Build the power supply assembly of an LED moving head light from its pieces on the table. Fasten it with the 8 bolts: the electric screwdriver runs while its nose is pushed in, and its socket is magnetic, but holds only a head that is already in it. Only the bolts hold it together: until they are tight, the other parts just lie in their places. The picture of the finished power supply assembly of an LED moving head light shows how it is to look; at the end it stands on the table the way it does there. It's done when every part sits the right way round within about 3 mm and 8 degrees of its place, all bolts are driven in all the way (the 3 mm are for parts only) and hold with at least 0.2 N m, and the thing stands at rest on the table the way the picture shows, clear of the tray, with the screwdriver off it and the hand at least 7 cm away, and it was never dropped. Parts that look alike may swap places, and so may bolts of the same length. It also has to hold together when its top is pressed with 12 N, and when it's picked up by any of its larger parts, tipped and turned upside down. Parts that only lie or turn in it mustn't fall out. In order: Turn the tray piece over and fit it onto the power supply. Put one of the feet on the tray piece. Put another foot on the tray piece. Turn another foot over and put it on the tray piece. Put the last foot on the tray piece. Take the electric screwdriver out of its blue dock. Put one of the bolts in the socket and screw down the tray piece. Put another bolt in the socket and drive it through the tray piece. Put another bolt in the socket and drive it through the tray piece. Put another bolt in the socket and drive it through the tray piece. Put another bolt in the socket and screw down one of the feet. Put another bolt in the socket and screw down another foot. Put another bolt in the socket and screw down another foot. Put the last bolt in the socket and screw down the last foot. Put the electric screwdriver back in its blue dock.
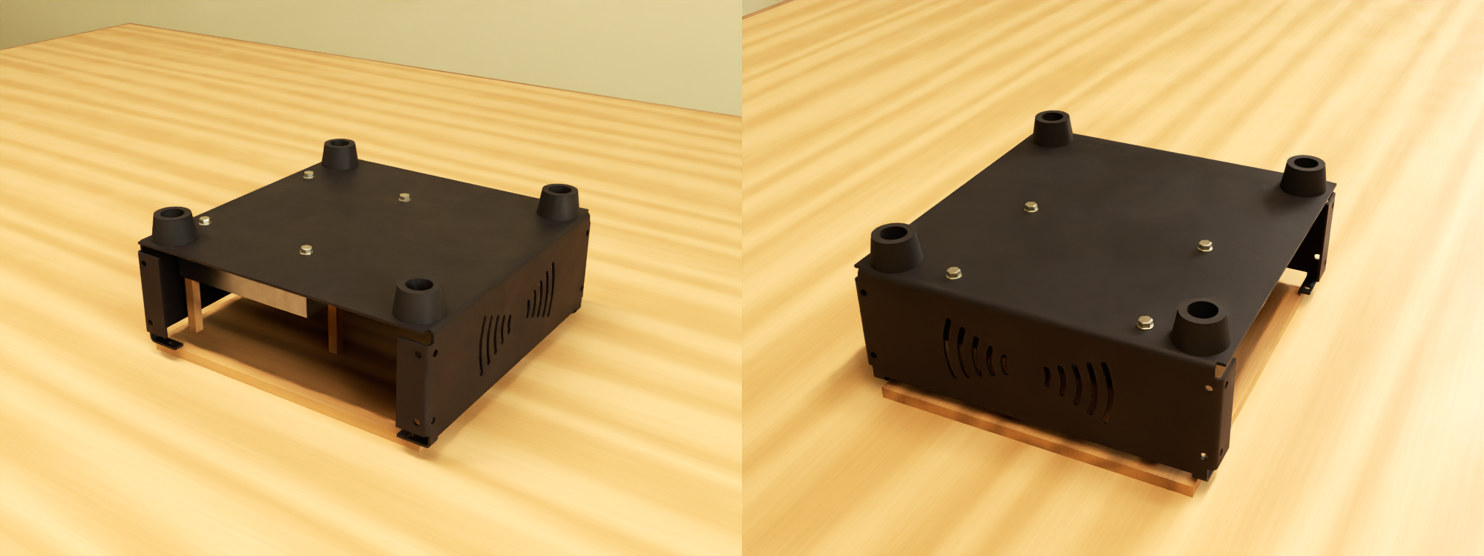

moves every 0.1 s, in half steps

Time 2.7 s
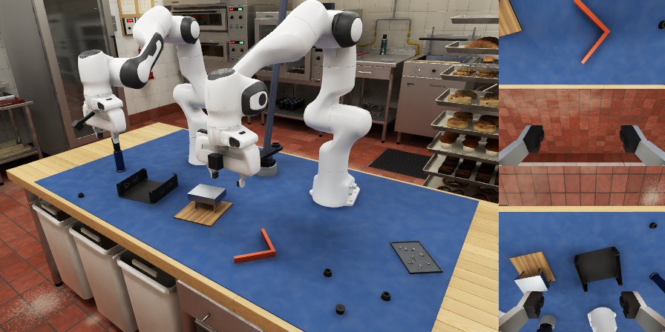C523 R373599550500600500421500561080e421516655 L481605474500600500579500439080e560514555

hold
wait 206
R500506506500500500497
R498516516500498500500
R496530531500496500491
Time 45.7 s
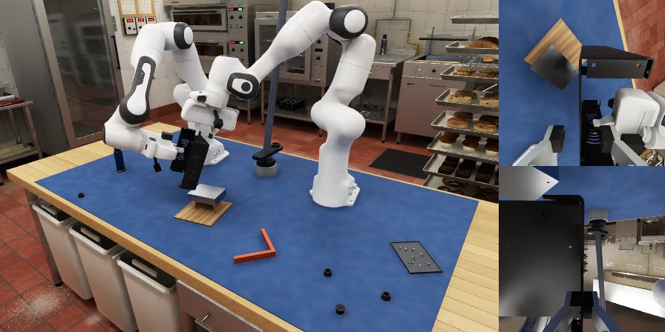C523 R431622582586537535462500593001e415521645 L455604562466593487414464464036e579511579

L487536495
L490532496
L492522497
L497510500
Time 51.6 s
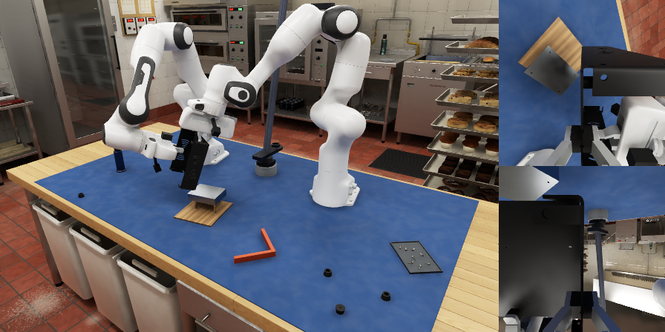C523 R431622582586537535462499593002e415522645 L453610562466593486414463465001e573510577

hold
hold
hold
R500502500
hold
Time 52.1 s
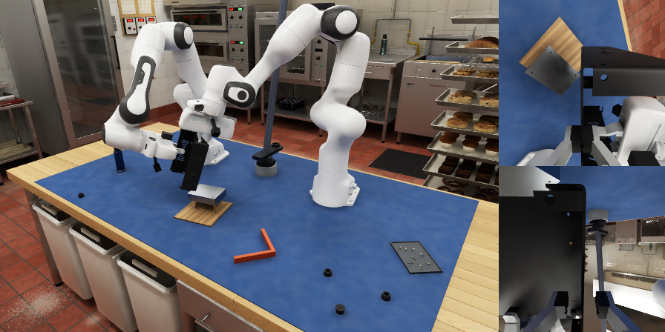C523 R431622582586537535462500593028e415521645 L453610562467593486414465464001e572511577

hold
R496498498
R483490494
R466478488
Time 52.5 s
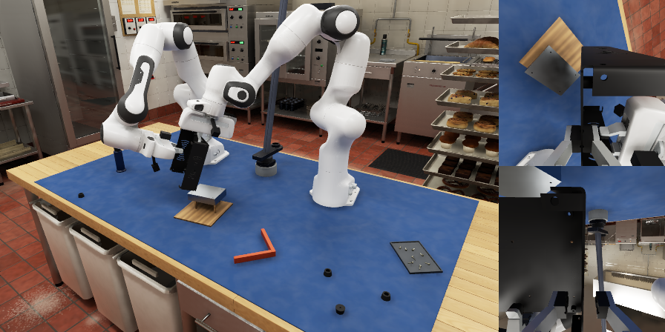C523 R428621581586537535462500593028e415521645 L453610562467593486414464464001e572511577

R448464480
R440450477
R445432480
R455422488500500500500 L501496499500502500500
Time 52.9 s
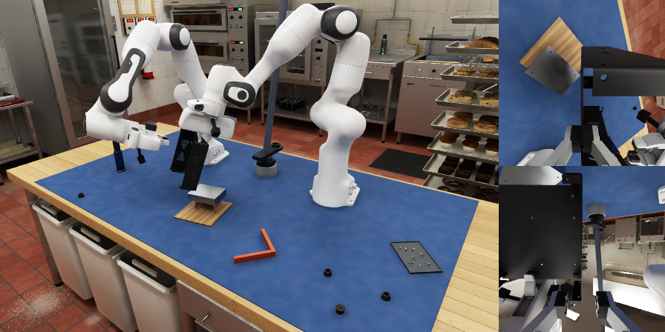C523 R417609577586538535462500593028e412522646 L453610562467594486414465464001e572511577

R453434495497498506500 L500492494503508494500
R443462499493498513504 L499490487505514487500
R431506505488498517500 L500486480505522479500
R418540512485498522500 L501484477506528475500
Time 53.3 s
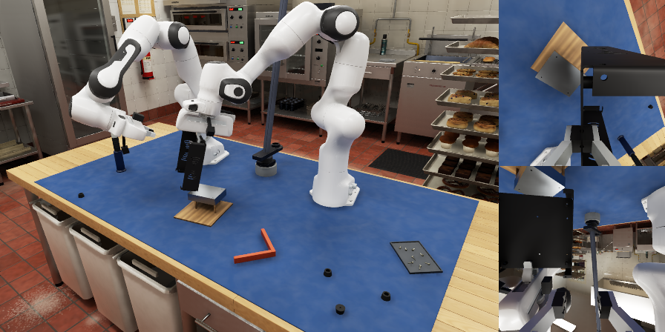C523 R404604577581548533461503592032e412521649 L453608559478597493406477475001e571510575

R412556518485496525500 L498482474508532470500
R415556518484496526500 L495484474505532468500
R415560515484496526500 L493482476502532468500
R416558514484494526500 L493484481501530466500
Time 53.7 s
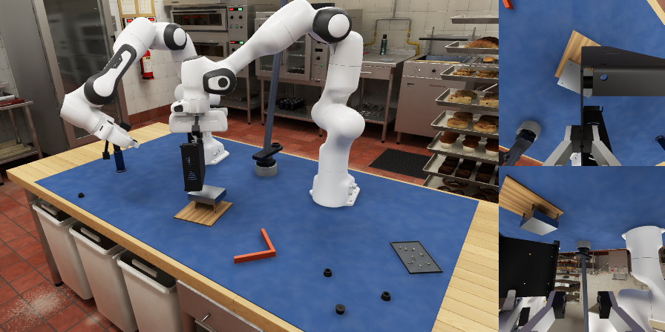C523 R386616580570566528458506590032e409521649 L452605554502600499400502499001e563511571

R416558514485494528500 L492486483498528466500
R413556516484496529504 L489494488495528463500
R413556516484494529500 L486500491494526462500
R413558516484494529500 L483508494492524460500
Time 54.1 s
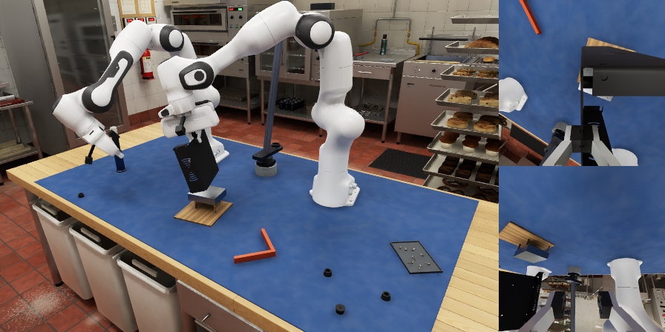C523 R367628583555581522453508588036e406523649 L450605551530595493407531519001e550515567

R416558516485494528500 L483516497490522460500
R415558515487494529500 L484526501488520459500
R416558511487494529500 L486534505487516457500
R418560512487494529500 L483538508485514456500
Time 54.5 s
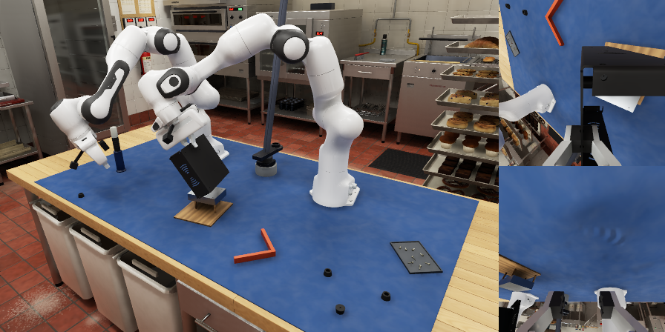C523 R349640586537591516447507585036e403525647 L447610551555581479424559527001e531524564

R416558514485494531500 L481542509483512456500
R413558514485494531500 L481548509481510454500
R411558513487494529500 L481554509481508454500
R411558513487494529505 L483560508481506457500
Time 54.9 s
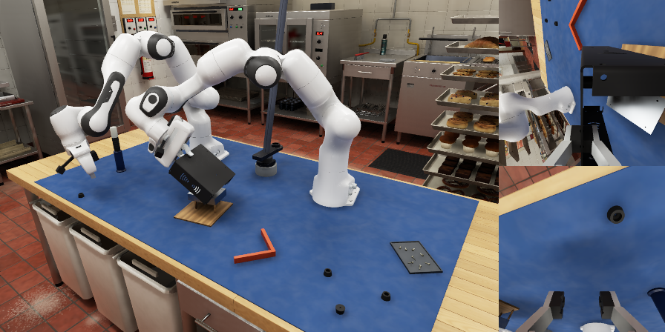C523 R331652589518598508442504582036e397529645 L442620553575556466448583523001e511543567

R415558512487494529500 L487564507484504463500
R426558510489494527500 L491568505487502471500
R450562506491496520497 L494568503489502480500
R470558504495498513500 L496564504493502484500
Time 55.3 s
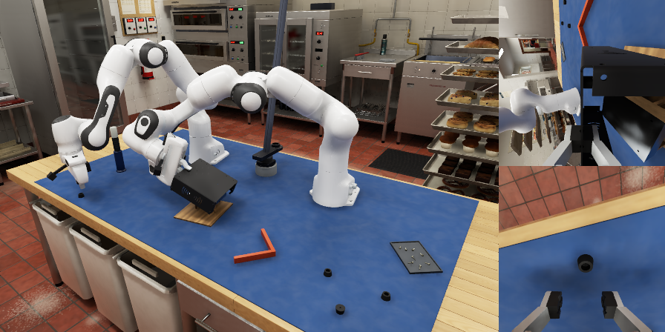C523 R317664591502600501439500579039e390536641 L440635554583539461464592516001e500564571

R487548501 L496550504495502489500
R499534499498500504500 L497536500496500493500
R501518499 L500516500499500496500
hold
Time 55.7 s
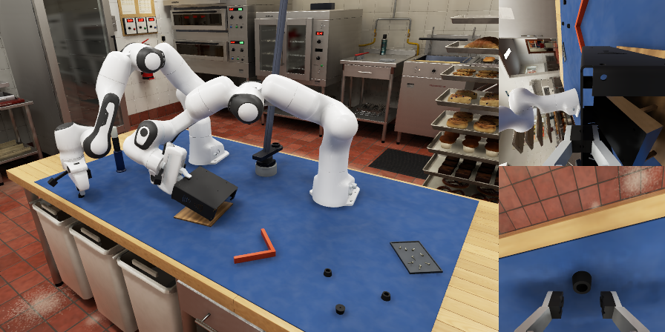C523 R316670591500600501439499579038e387541639 L440642554585535461468594515001e497574572

R500500500
L500498500499500496500
hold
hold
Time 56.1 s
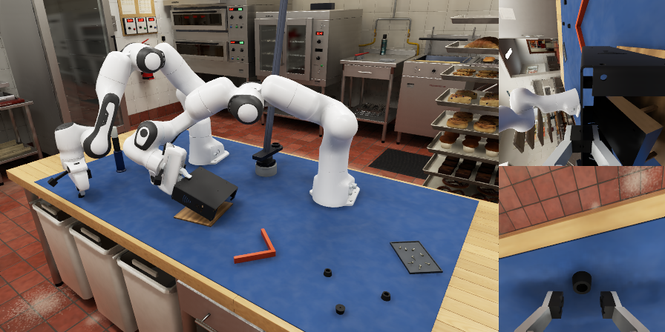C523 R316670591500600501439499579038e387541639 L440642554585535460468594514001e497574572

hold
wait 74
L500498500
L497500500
L494506500499502496500
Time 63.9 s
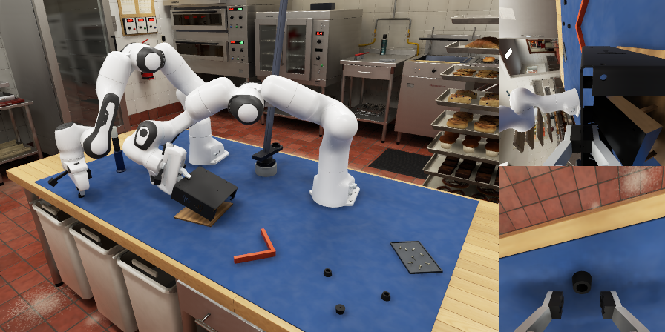C523 R316670591500600501439499579038e387541639 L440642554585535460468594514001e497575573

L493510498
L496512498
L497508497
L499508501
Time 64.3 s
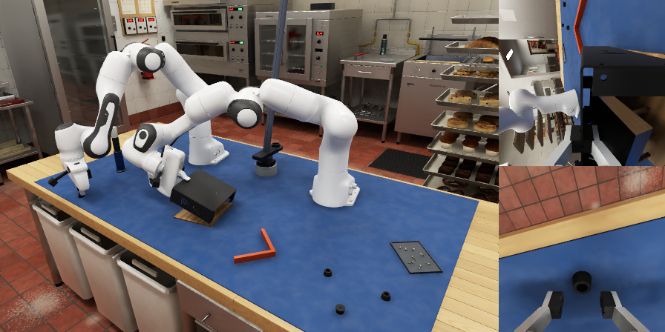C523 R316670591500600501439499579038e387541639 L438644554585534460469594514001e496579573

L500506500
L500504500
L501504499
L503506500500500500515
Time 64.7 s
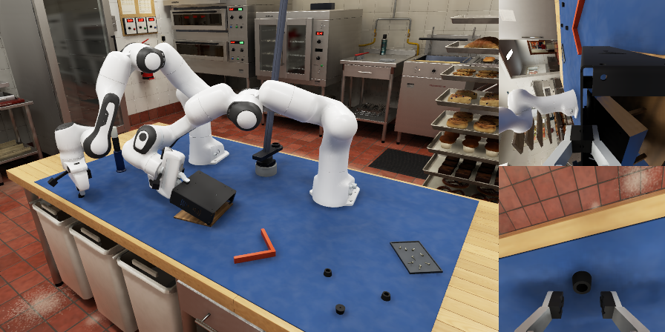C523 R316670591500600501439499579038e387541639 L438646554585534460469594514001e496581573

L500502500500500500508
L497502503501500499516
L497504503
L496502504500500500522
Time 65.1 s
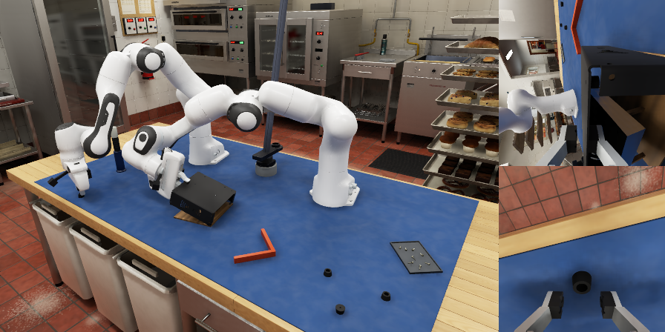C523 R316670591500600501439499579038e387541639 L438647554585534460469594515017e495582574

L494502503
L496502501499500499514
L494502503
L494504503500502500513
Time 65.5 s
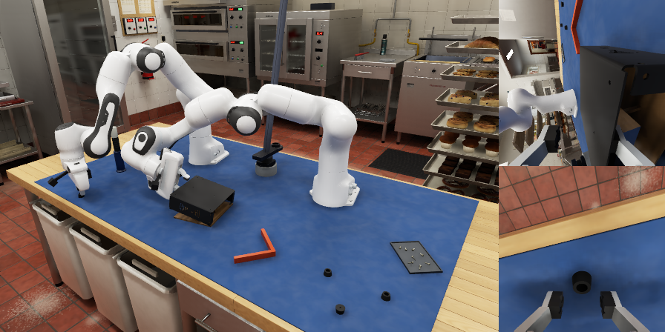C523 R316670591500600501439499579038e387541639 L437647555585534460469594514045e495586575

L494502503
L496502501500500500512
L496502501
L499502501500500500510
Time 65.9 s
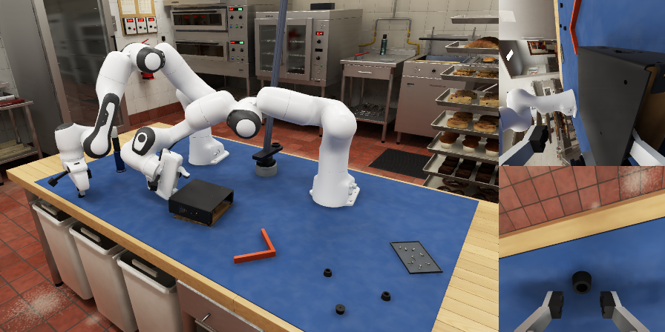C523 R316670591500600501439499579038e387541639 L436648555585534459469594515070e495589575

L499500501
hold
L500504500
L500506500
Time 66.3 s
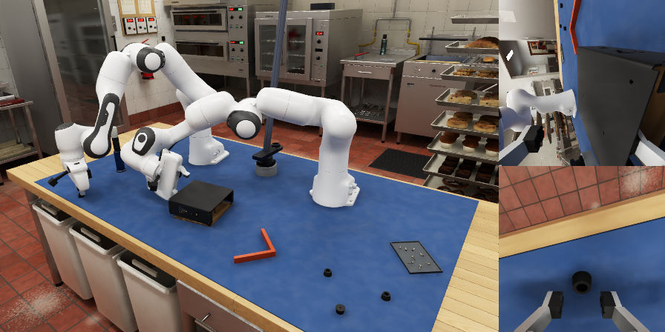C523 R316670591500600501439499579038e387541639 L435648555585534459469594515080e495590576

L500506500
L500504500
L500504500
L500504500
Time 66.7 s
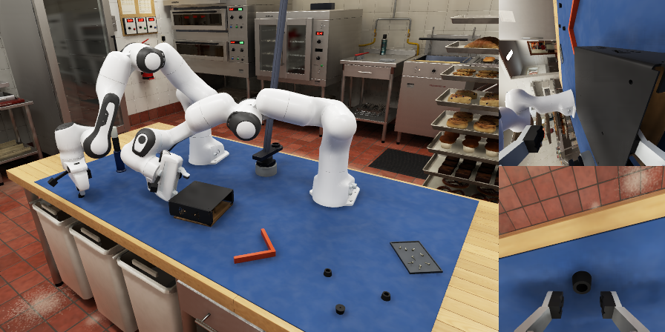C523 R316670591500600501439499579038e387541639 L435650555585534459469594515080e495591576

L500504500
L500504500
L500504500
L497502500501500501500
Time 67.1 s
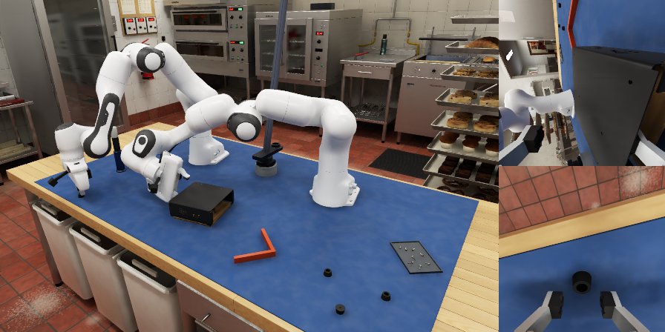C523 R316670591500600501439499579038e387541639 L435651556585534459469594515080e495592576

L489502505505500509500
L477500511509500519500
L467494515515500530500
L463484516517498539497
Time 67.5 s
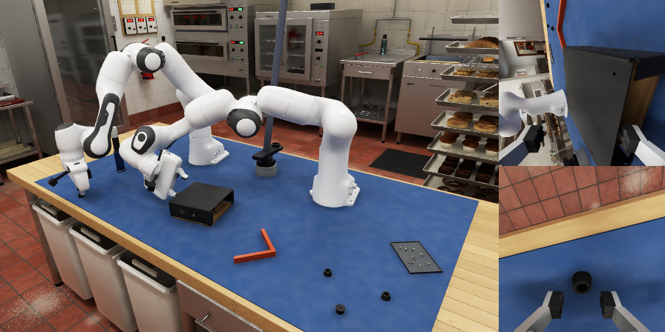C523 R316670591500600501439499579038e387541639 L431651557580546462458589520080e495585574

L470466521509492544500
L481460526499484542493
L489474532485474536500
L493494537474466531495
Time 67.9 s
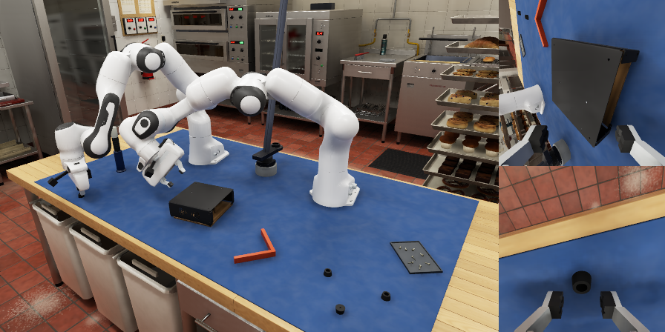C523 R316670591500600501439499579038e387541639 L427644562567567468433573513071e499565570

L495508541468462528500
L492506538468462528494
L493508537471460525500
L493510537471460525494
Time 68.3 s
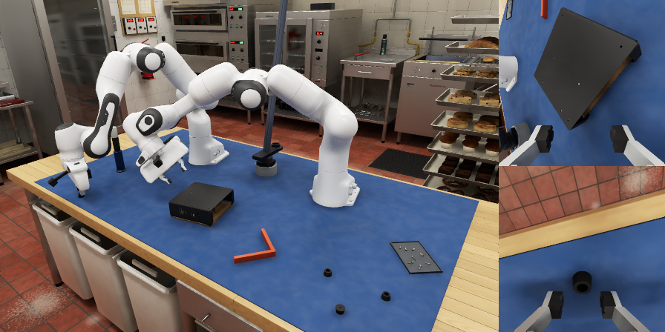C523 R316670591500600501439499579038e387541639 L425646571562572470422557475060e500562574

L492508538471460525500
L492506538474460525494
L495506538474458525500
L495508538474458525494
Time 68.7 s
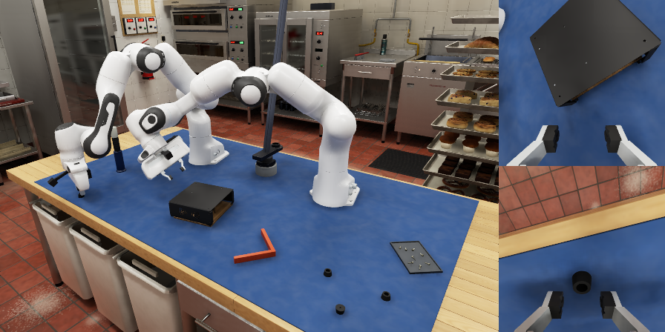C523 R316670591500600501439499579038e387541639 L424647579557577473427534441048e501560577

L495508541474458522500
L494506534475458521496
L494506534478460521500
L495506530481466518500
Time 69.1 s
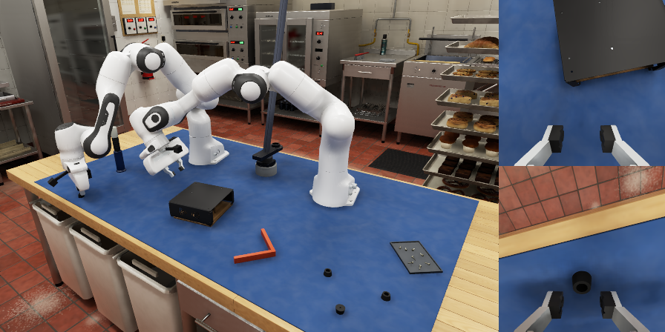C523 R316670591500600501439499579038e387541639 L423649587553581475446510417038e502559581

L498506521487474512500
L500504514491484508500
hold
L500500503500498503503
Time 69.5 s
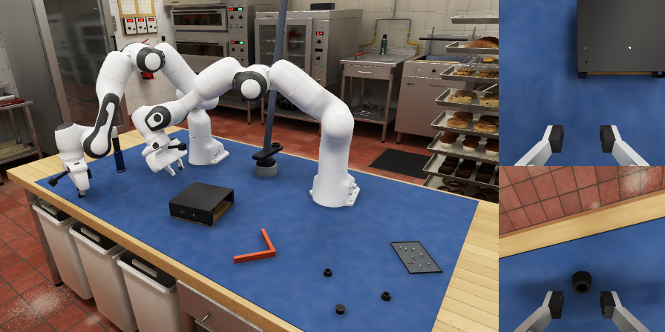C523 R316670591500600501439499579038e387541639 L422650590551583476457500410038e503558582

hold
L500500500
hold
L500500500500502500503
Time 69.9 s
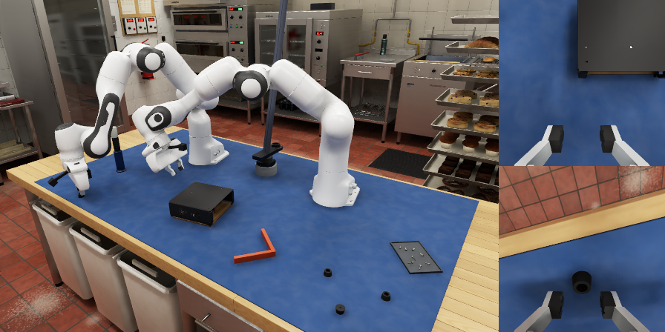C523 R316670591500600501439499579038e387541639 L422650590550583477458500409038e503558582

L500498500500500500503
L500500500500500500495
L500500500
hold
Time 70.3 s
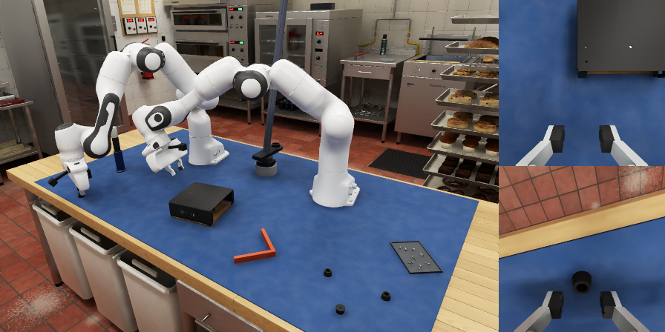C523 R316670591500600501439499579038e387541639 L422650590550583476457500410036e503558582

hold
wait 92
L504504499
L513512493
L526520486500500500503
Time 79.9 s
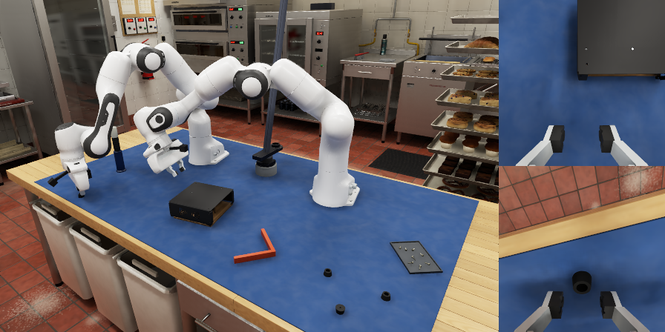C523 R316670591500600501439499579038e387541639 L424651589550583476457500410036e504557582

L537530481
L543536478
L544538477500500500495
L539534477500500500494e511482497
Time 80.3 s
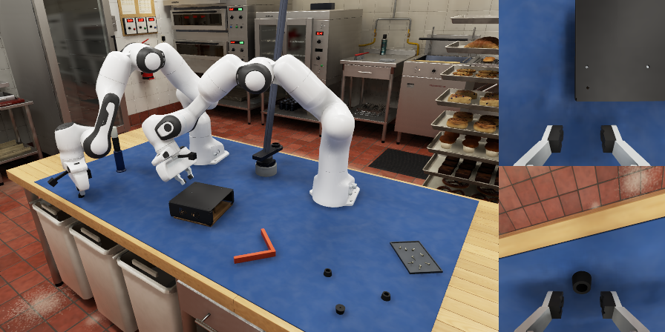C523 R316670591500600501439499579038e387541639 L433659585550583476457500410039e506551580

L530530482
L522526488500500500496
L519526491
L517526492
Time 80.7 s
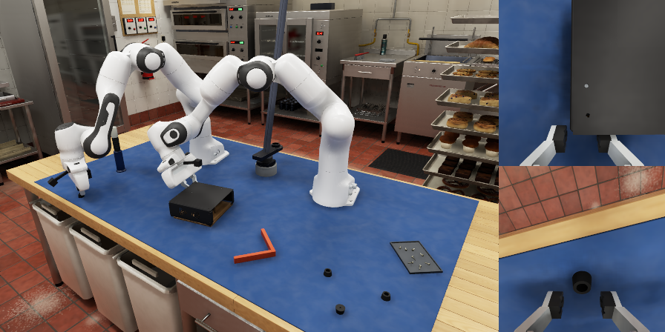C523 R316670591500600501439499579038e387541639 L438665582550583476457500410031e507550580

L516524493
L511516495
L506508497
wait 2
L500500500
hold
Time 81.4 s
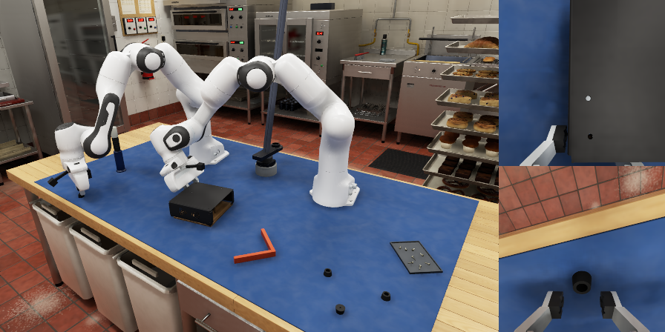C523 R316670591500600501439499579038e387541639 L440668581550583476457500410031e507550579

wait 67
L500502500
L501506499500498500500
L504508499
L504508499
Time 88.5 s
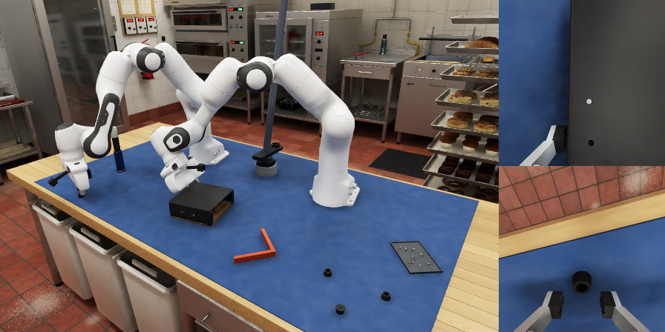C523 R316670591500600501439499579038e387541639 L440669581551583477458500409031e507550579

L504508499
L504508499
hold
L503502500
L503502500501500499493
hold
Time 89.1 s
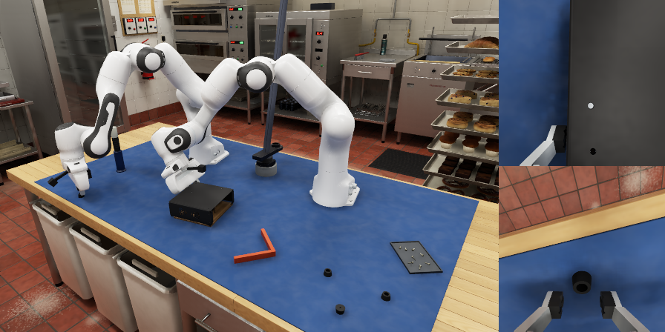C523 R316670591500600501439499579038e387541639 L441670581551583476458500409031e506550579

hold
hold
L501504499500500500476
hold
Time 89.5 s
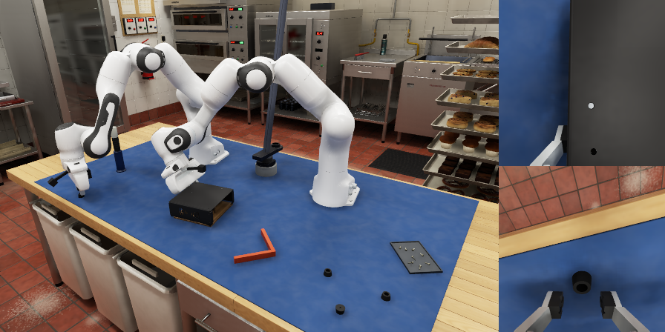C523 R316670591500600501439499579038e387541639 L441670581551583476457500410016e506550579

hold
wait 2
L500502494500498500500
L502502490
hold
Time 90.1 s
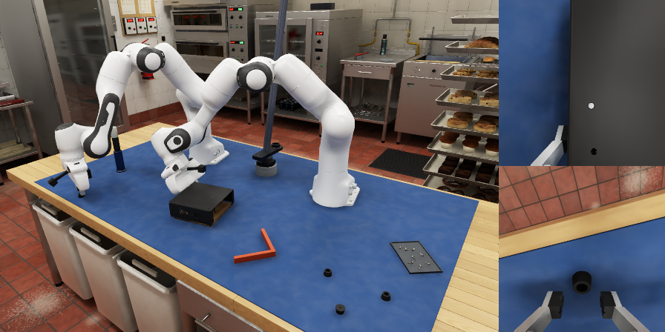C523 R316670591500600501439499579038e387541639 L441670580551583477458500409016e506550579

L502502493
hold
hold
hold
hold
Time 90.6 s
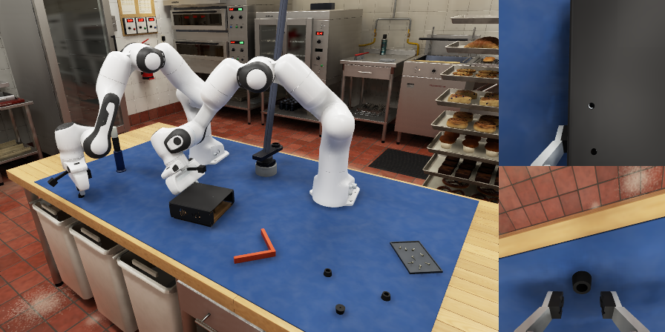C523 R316670591500600501439499579038e387541639 L441670580551583477458500409016e506550579

hold
hold
hold
hold
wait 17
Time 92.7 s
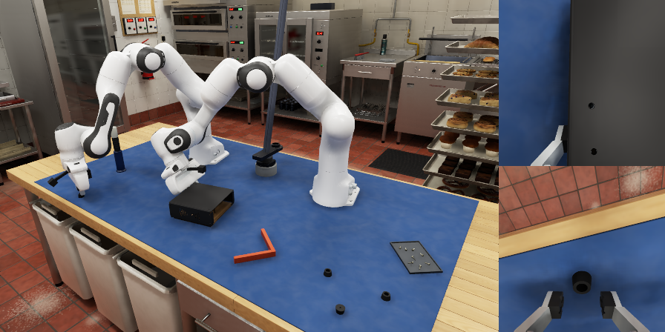C523 R316670591500600501439499579038e387541639 L441670580551583477458500409016e506550579

hold
hold
hold
hold
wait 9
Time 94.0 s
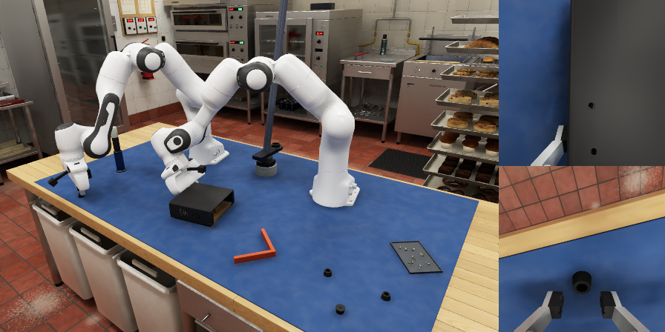C523 R316670591500600501439499579038e387541639 L441670580551583477458500409016e506550579

hold
hold
hold
hold
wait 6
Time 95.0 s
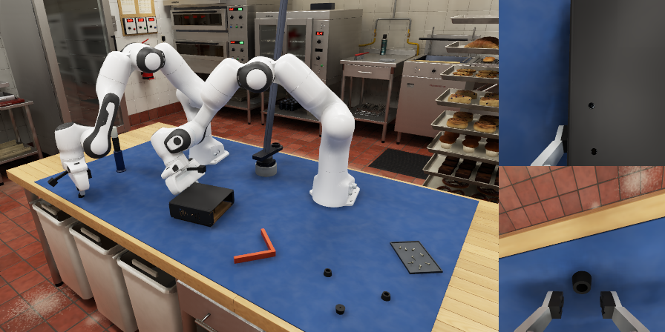C523 R316670591500600501439499579038e387541639 L441670580551583477458500409016e506550579

hold
hold
hold
hold
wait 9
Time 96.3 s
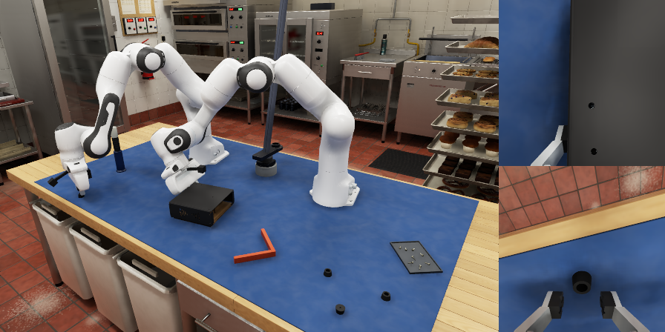C523 R316670591500600501439499579038e387541639 L441670580551583477458500409016e506550579

hold
hold
hold
hold
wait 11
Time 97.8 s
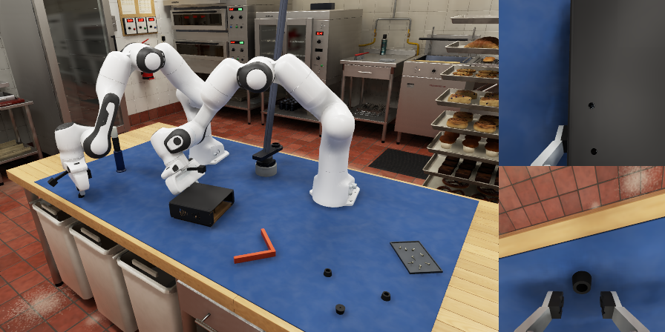C523 R316670591500600501439499579038e387541639 L441670580551583477458500409016e506550579

hold
L500502500501502501500
hold
hold
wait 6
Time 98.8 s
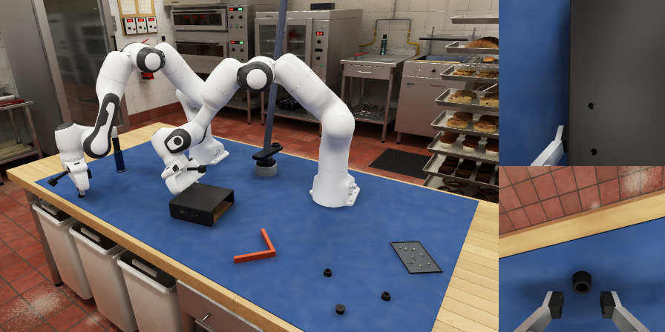C523 R316670591500600501439499579038e387541639 L441670580550583477458500409016e507550579

hold
hold
hold
hold
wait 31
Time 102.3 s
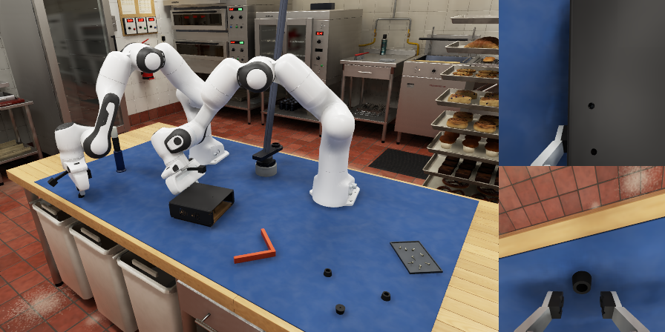C523 R316670591500600501439499579038e387541639 L441670580550583477458500409016e507550579

hold
hold
hold
hold
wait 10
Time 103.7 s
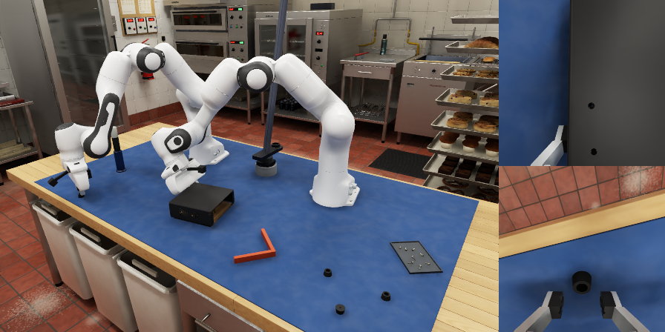C523 R316670591500600501439499579038e387541639 L441670580550583477458500409016e507550579

hold
hold
hold
hold
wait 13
